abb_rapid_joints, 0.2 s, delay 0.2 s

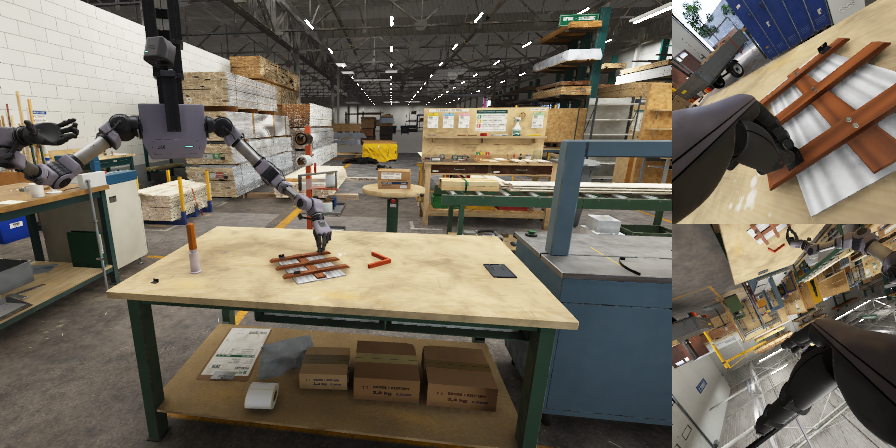R joints 27 48 84 -46 63 -6, 578 -352 1377, 84 37 40, -28 92 -27, 96, tips 15 -12 123, 26 102 126, 5 106 125, -16 106 122, -40 103 103. L joints 1 42 66 63 -35 -26, 444 595 807, 7 -1 -100, -100 -2 -7, 0, tips 15 -39 124, 21 -54 125, 5 -54 125, -12 -43 56, -28 -41 51. Torso joints 553. Base. Camera 2052 37 1384, -90 36 -26, 37 93 0
T_ROB_R: MoveAbsJ [26.9,47.6,84.1,-45.9,62.7,-6.1], vmax, fine, tool0;
T_ROB_R: g_MoveTo 96.0;
T_ROB_R: Set_thumb [15.3,-12.5,122.9];
T_ROB_R: Set_index [25.5,101.9,125.6];
T_ROB_R: Set_middle [5.0,106.4,125.1];
T_ROB_R: Set_ring [-16.1,106.1,121.8];
T_ROB_R: Set_little [-39.8,102.5,102.9];
T_ROB_L: MoveAbsJ [0.9,42.1,66.5,62.8,-35.1,-26.2], vmax, fine, tool0;
T_ROB_L: g_MoveTo 0.0;
T_ROB_L: Set_thumb [15.0,-39.0,124.3];
T_ROB_L: Set_index [21.1,-54.3,125.1];
T_ROB_L: Set_middle [5.0,-53.8,125.4];
T_ROB_L: Set_ring [-11.8,-43.5,55.5];
T_ROB_L: Set_little [-27.8,-40.6,50.7];
Set_torso [553.3];
Set_base [0.0,0.0,0.0];

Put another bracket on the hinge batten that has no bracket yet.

T_ROB_R: Set_thumb [15.2,-12.6,122.9];
T_ROB_R: Set_index [26.2,105.1,124.5];
T_ROB_R: Set_middle [5.0,106.3,125.3];
T_ROB_R: Set_ring [-16.3,106.4,121.6];
T_ROB_R: Set_little [-39.7,102.0,103.1];
T_ROB_L: g_MoveTo 9.2;
T_ROB_L: Set_thumb [15.0,-33.5,124.3];
T_ROB_L: Set_index [21.1,-59.8,125.1];
T_ROB_L: Set_middle [5.0,-60.3,125.4];
T_ROB_L: Set_ring [-11.8,-42.4,57.5];
T_ROB_L: Set_little [-27.8,-39.6,52.7];
